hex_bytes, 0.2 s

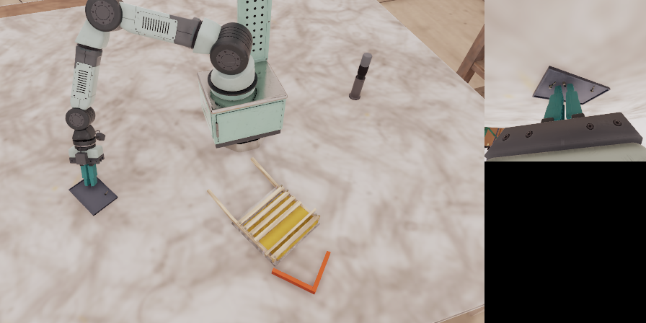R -512 985 698, -2 87 -50, 100 0 -3, 10. Camera 1010, 0 78 62, 100 0 0

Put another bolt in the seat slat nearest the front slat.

81680B822800800800E40
